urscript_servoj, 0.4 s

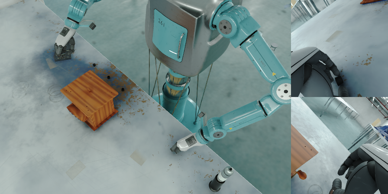R joints 36 55 -31 119 40 -68 34, 515 -269 240, 18 4 -98, 97 18 18, 3, tips 18 34 107, 18 60 108, 6 44 74. L joints 8 70 -50 102 40 -12 35, 354 334 -3, -3 -21 -98, -97 26 -3, 15, tips 16 -26 106, 17 -68 108, 6 -44 74. Torso joints 346. Base. Camera 802 579 1042, -40 -44 -80, -74 67 1
servoj([0.6356, 0.9546, -0.5450, 2.0825, 0.6940, -1.1876, 0.6006]) # right
rq_move(247) # right
set_thumb([0.018, 0.034, 0.107]) # right
set_index([0.018, 0.060, 0.108]) # right
set_middle([0.006, 0.044, 0.074]) # right
servoj([0.1322, 1.2301, -0.8730, 1.7840, 0.7040, -0.2166, 0.6112]) # left
rq_move(215) # left
set_thumb([0.016, -0.026, 0.106]) # left
set_index([0.017, -0.068, 0.108]) # left
set_middle([0.006, -0.044, 0.074]) # left
set_torso([0.346])
set_base([0.000, 0.000, 0.0000])

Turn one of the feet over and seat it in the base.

servoj([0.6361, 0.9540, -0.5458, 2.0818, 0.6932, -1.1881, 0.6003]) # right
rq_move(248) # right
set_middle([0.006, 0.044, 0.075]) # right
servoj([-0.1451, 1.0651, -0.5186, 1.9246, 0.2394, -0.5558, 0.7116]) # left
rq_move(214) # left
set_thumb([0.017, -0.025, 0.107]) # left
set_middle([0.006, -0.044, 0.073]) # left
set_base([0.000, 0.000, 0.0001])
